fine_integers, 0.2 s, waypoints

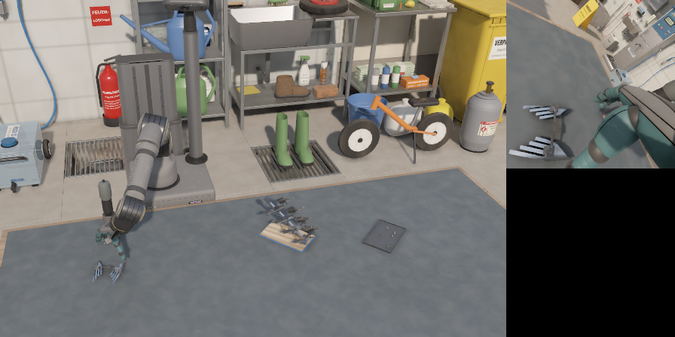R 473 -183 830, -1 0 -100, -83 -56 1, 81, tips 13 -18 100, 18 96 100, 4 96 101. Base. Camera 1741 -105 1843, -83 23 -52, 26 97 1
47288,-18306,83043,27748,-14693,-121,8060,1279,-1775,9961,1766,9628,10038,351,9647,10109,0,0,0

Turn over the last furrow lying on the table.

47442,-18813,83135,29235,-11456,-114,8060,1232,-1699,9992,1759,9625,10051,355,9618,10167,1,-3,0
